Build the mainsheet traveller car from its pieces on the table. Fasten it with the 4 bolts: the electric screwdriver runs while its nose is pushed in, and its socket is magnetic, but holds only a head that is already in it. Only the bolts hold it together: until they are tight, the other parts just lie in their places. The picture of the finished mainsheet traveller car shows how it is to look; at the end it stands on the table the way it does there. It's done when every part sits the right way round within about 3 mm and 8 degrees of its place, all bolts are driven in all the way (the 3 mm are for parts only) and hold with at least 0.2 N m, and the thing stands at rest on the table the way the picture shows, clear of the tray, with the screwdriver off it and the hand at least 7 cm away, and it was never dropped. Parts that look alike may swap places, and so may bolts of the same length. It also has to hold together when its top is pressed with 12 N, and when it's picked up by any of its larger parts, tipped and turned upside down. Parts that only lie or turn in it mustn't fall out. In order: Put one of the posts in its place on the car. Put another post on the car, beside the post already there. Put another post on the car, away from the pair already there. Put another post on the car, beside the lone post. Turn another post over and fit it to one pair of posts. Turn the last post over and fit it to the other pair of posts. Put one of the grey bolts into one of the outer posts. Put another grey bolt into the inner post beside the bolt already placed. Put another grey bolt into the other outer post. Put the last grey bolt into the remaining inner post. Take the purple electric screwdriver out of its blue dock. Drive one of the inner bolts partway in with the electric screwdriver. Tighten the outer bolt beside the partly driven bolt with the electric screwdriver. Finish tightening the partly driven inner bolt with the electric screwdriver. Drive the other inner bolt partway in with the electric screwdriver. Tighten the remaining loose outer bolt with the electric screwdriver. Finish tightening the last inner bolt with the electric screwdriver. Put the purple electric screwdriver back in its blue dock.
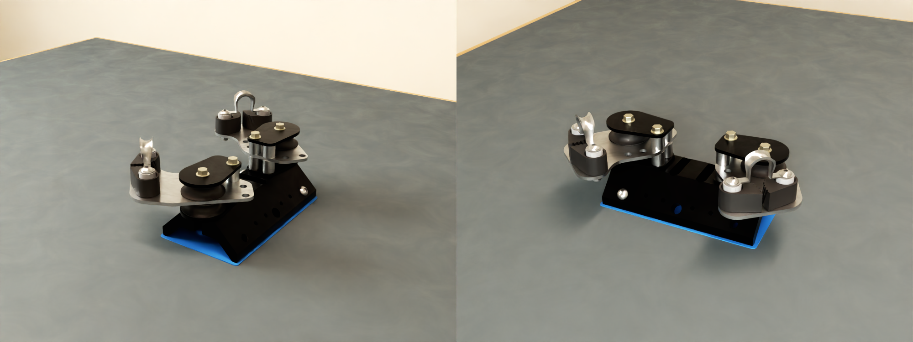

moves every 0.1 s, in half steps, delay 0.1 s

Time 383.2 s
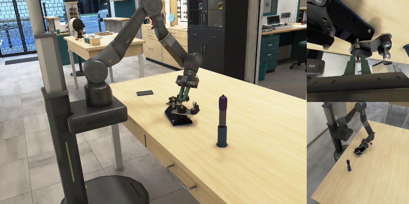C520 R529627587465577447583500445013e496507616

R497500500
R498500501
R500500500
R499500498
R497500497
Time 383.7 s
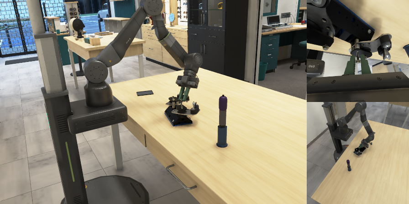C520 R529627587465577447583500445013e496507616

R496500498
R496500501
R497502503
R498502501
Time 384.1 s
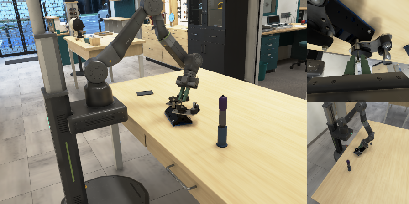C520 R529627586465577447583500445013e496507616

R498502501
R497504500
R497508500
R498508501
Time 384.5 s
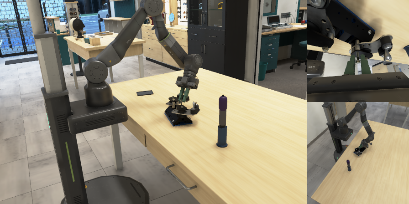C520 R529628586465577447583500445013e497508616

R500508500
R499508498
R499506498
R498502501
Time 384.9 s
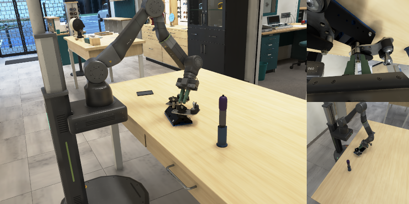C520 R529631586465577447583500445013e498509617

R498500501
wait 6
R497500500500500500514
R497500500500500500511
hold
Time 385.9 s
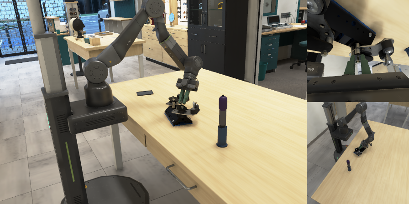C520 R529631587465577447583500445013e498509617

hold
hold
hold
hold
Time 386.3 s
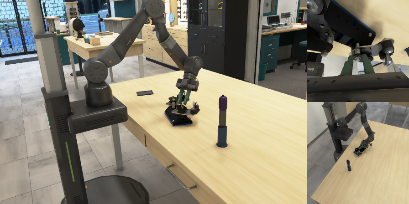C520 R529631587465577447583500445024e498509617

hold
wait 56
R498490501
R498482501
R500466500
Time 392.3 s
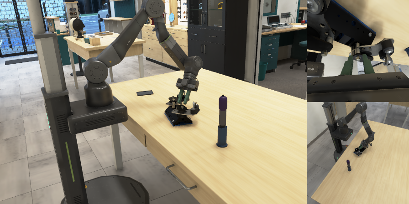C520 R529630587465577447583500445024e497508617

R500450497
R502434490503504497500
R507424479508506494534
R515420465509508492500
